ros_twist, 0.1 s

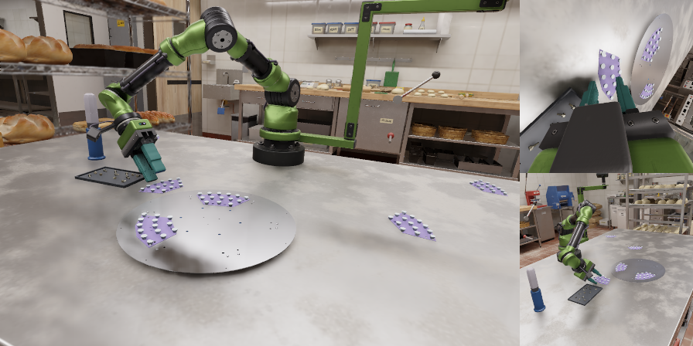R 379 -182 28, 15 65 -74, 16 72 67, 35. Camera 933 319 263, -88 -36 -30, -39 92 5

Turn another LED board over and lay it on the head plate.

twist: {linear: {x: 0.010, y: 0.043, z: 0.016}, angular: {x: -0.81, y: 0.22, z: -0.01}}
gripper: {position: 0.051}
